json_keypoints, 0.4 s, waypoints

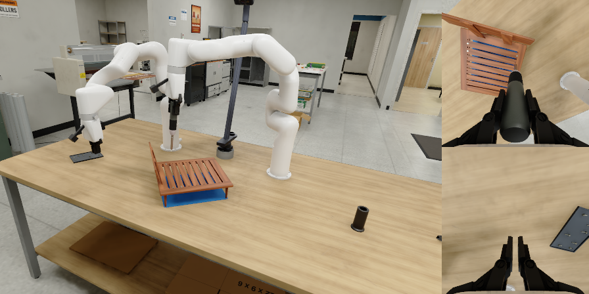R 483 -463 120, -5 1 -100, -16 -99 0, 8. L 359 -105 343, 5 -6 -100, -55 -84 2, 32. Camera 1315 540 646, -85 -37 -38, -42 91 5
{"right": {"points": [489.4, -464.6, 239.9, 485.3, -449.3, 120.2, 480.8, -476.9, 120.0]}, "left": {"points": [352.7, -97.9, 462.6, 344.4, -126.6, 343.5, 372.7, -83.2, 342.4]}}

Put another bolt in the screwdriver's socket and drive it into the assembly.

{"right": {"points": [468.1, -532.7, 219.8, 464.8, -506.3, 101.8, 443.2, -525.7, 101.7]}, "left": {"points": [357.9, -111.9, 416.7, 353.8, -120.8, 296.6, 363.9, -103.5, 296.7]}}
